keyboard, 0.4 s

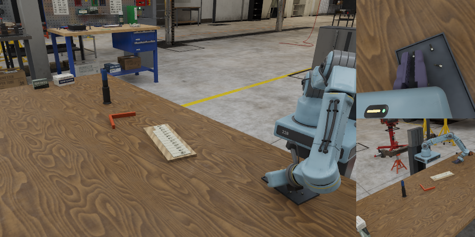R 325 533 753, -26 59 77, 95 0 32, 10. Base. Camera 551, 0 40 92, 100 0 0

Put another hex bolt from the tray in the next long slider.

> f1 x4
